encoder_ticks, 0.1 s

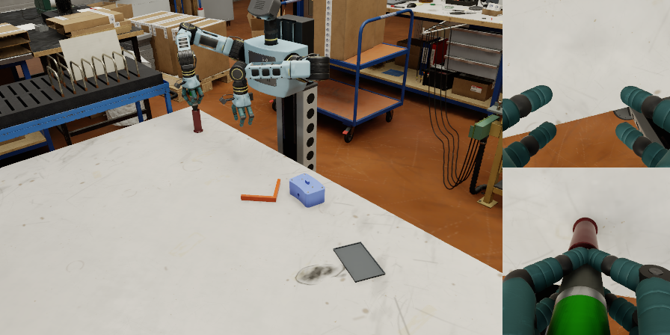R joints 121 43 -113 110 -68 82 -39, 429 -150 151, -4 1 -100, 17 -99 -1, 0, tips 20 -4 125, 19 6 126, -19 8 127, -19 -15 129. L joints 125 57 -115 113 -71 88 -59, 430 233 167, 0 0 -100, -34 -94 0, 53, tips 19 35 117, 19 -35 117, -19 -35 117, -19 35 118. Torso joints 576. Base. Camera 1430 1565 929, -53 -68 -51, -77 64 -6
3421,2533,760,3294,1280,2985,1600,0,20,-4,125,19,6,126,-19,8,127,-19,-15,129,3468,2700,739,3332,1236,3047,1377,53,19,35,117,19,-35,117,-19,-35,117,-19,35,118,576,0,0,2048

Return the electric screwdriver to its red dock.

3416,2532,758,3297,1274,2979,1603,0,18,10,117,19,-22,107,-19,-22,105,-19,22,104,3468,2700,739,3333,1236,3047,1377,54,19,35,117,19,-36,118,-19,-35,118,-19,35,117,576,0,0,2048
